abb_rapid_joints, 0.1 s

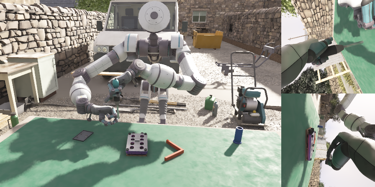R joints 76 50 -60 82 -22 43 17, 843 -176 124, 78 55 -30, -47 83 29, 0, tips 24 50 133, 28 65 135, 8 55 82. L joints 94 16 -61 93 19 -55 -30, 923 -126 313, 89 20 -40, -21 98 1, 0, tips 83 -119 98, 31 -42 95, 8 -40 77. Torso joints 422. Base. Camera 1922 126 689, -94 -12 -33, -13 99 0
T_ROB_R: MoveAbsJ [75.7,50.4,-59.8,82.4,-21.9,43.2,16.6], vmax, fine, tool0;
T_ROB_R: g_MoveTo 0.0;
T_ROB_R: Set_thumb [24.1,49.8,133.2];
T_ROB_R: Set_index [27.9,64.9,135.3];
T_ROB_R: Set_middle [8.5,54.7,82.0];
T_ROB_L: MoveAbsJ [93.5,15.9,-61.1,92.6,19.0,-55.1,-30.0], vmax, fine, tool0;
T_ROB_L: g_MoveTo 0.0;
T_ROB_L: Set_thumb [83.3,-118.8,97.8];
T_ROB_L: Set_index [30.6,-42.4,95.2];
T_ROB_L: Set_middle [8.3,-40.1,76.7];
Set_torso [422.3];
Set_base [0.0,0.0,0.0];

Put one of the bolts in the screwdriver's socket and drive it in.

T_ROB_R: MoveAbsJ [74.5,48.5,-58.0,82.2,-24.0,44.5,9.2], vmax, fine, tool0;
T_ROB_R: Set_thumb [25.0,52.9,131.3];
T_ROB_R: Set_index [28.7,62.5,134.4];
T_ROB_R: Set_middle [8.5,54.8,81.9];
T_ROB_L: MoveAbsJ [92.7,16.0,-61.0,94.0,18.2,-55.6,-29.3], vmax, fine, tool0;
T_ROB_L: Set_thumb [82.9,-118.3,97.8];
T_ROB_L: Set_index [30.7,-42.8,88.9];
T_ROB_L: Set_middle [7.2,-45.2,71.0];
Set_base [0.1,0.0,0.0];
